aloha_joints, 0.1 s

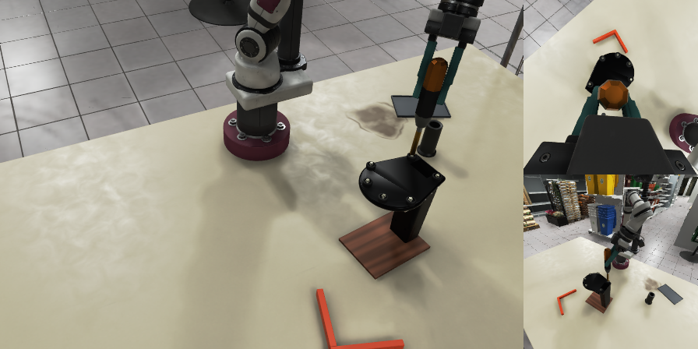R joints -38 16 82 -61 99 63, 386 149 348, 32 -39 -87, -78 -63 0, 30. Camera 937 -445 871, -65 32 -69, 42 91 2
[-0.666, 0.287, 1.427, -1.063, 1.735, 1.097, 0.38]

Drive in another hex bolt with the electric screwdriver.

[-0.649, 0.247, 1.434, -1.061, 1.734, 1.027, 0.00]
